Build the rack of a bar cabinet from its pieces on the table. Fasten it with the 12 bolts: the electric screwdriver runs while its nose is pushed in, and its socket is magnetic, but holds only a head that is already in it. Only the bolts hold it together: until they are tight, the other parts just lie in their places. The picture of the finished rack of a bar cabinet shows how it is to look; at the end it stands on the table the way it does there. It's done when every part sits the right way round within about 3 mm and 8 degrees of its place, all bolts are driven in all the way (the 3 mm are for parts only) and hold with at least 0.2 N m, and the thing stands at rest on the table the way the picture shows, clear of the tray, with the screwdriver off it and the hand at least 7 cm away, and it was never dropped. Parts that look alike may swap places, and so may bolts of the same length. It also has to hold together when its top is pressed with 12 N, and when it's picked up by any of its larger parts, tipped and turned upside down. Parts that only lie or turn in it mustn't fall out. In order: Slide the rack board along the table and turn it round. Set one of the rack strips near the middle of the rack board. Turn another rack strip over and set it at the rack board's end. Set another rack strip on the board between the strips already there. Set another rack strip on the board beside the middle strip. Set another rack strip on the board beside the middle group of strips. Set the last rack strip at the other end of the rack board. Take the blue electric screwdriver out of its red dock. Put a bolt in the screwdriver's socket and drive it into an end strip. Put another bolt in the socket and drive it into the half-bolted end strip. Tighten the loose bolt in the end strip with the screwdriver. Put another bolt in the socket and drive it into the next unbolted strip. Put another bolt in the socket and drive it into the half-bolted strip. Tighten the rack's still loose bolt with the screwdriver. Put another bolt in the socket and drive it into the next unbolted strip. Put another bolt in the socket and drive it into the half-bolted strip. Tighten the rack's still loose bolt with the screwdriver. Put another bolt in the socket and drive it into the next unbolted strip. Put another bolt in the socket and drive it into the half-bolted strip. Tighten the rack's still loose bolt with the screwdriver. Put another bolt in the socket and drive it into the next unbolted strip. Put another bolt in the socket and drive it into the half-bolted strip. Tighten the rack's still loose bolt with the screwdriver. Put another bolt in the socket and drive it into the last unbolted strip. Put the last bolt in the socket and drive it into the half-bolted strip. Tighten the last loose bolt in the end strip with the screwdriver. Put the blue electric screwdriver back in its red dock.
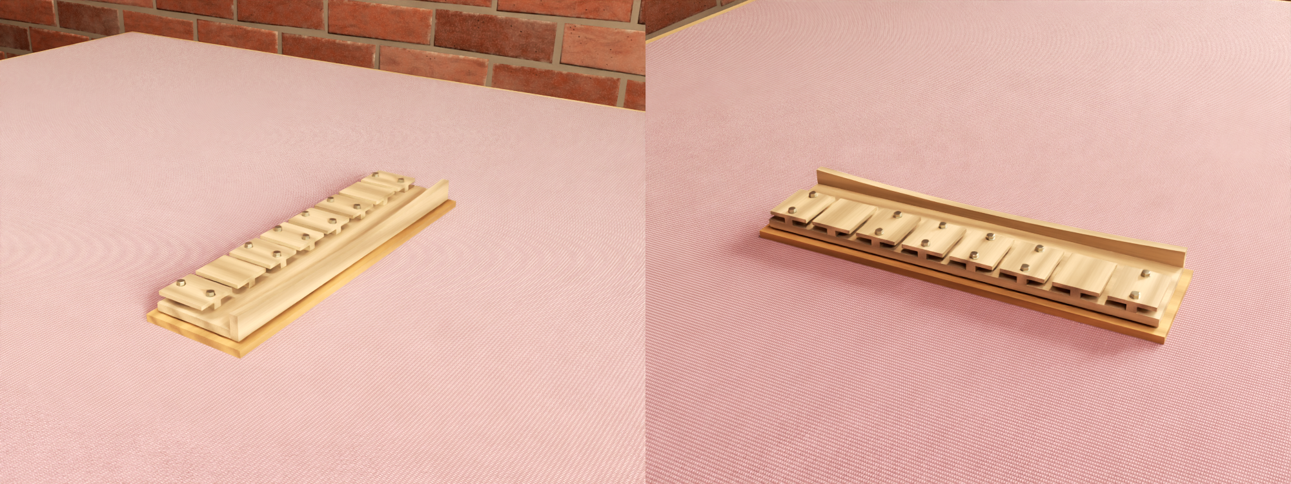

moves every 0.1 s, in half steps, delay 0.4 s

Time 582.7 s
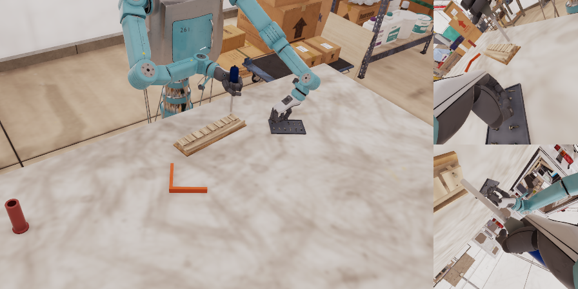C540 R537720598526506404596503527000t537564602i520534573m505533572e446702592 L585761606500600500589500545000t518461606i519448608m507456568e576694672

L500500500
hold
hold
hold
hold
hold
hold
Ri502513482
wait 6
R502494501 L500496500500496504500
R502488501 L498490499499490511500
R505476503m501510484 L496480503499482522500
R508464502 L494470506500472537500
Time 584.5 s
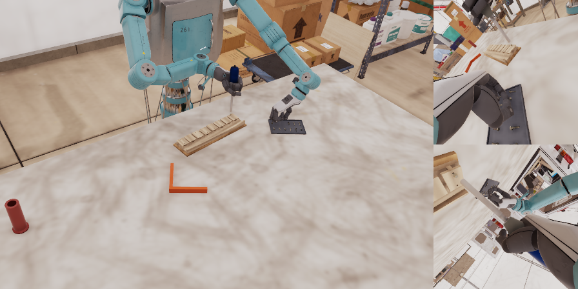C540 R537720598526506404596503527000t537564602i519534573m505533572e446702592 L585760606500600500589500545000t518461606i519448607m507456570e576694673

R511452501 L493462508501462548500
R512446500 L491456509502456558500e518520542
R513440501 L488454509505454565500
R515438502 L488456509507454566500
R518442505e529474493 L488458509509456567500
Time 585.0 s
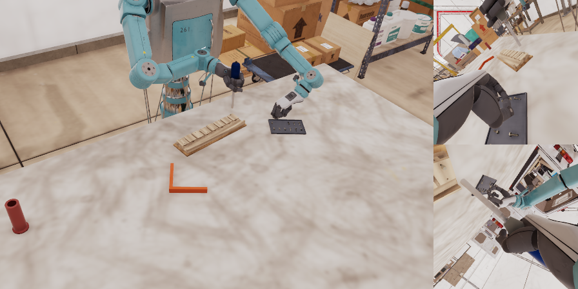C540 R538714598526506404596503527000t537564602i519534573m506533572e448701592 L583755606479598498578518559000t518461606i519448607m507456570e577695675

R520446509m500510484 L488460509510456569500
R524448514500498500500 L485462510511458570500
R530454516502496501500 L483464514511460570500
R534456521503496499500 L478470515511462570500
R538458526503494499500 L472478517510462572500
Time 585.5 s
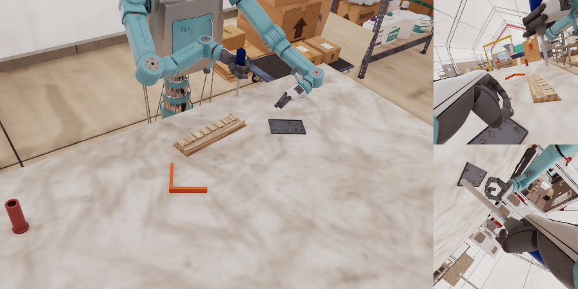C540 R542699599526506404596503527000t537564602i519534573m506533572e453695590 L578742608432571484528546584000t518461606i519448607m507456570e579703688

R540458527500494500500e544476508 L464488519509464574500
R538462526500494500500 L456496521508464573500
R536466522502494501500 L452504521506468567500
R530470521503494499500 L454508520505472560500
R523476517 L464508515504480546500e430520539
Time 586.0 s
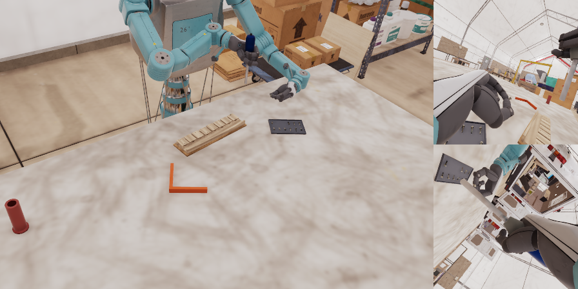C540 R551687604530506405595503530000t537564602i519534573m506533572e463691591 L572732611411522460469535588000t518461606i519448607m507456570e570719706

R517484511502496501500 L476504510501486530500
R510490506 L486502504499492518500
hold
hold
hold
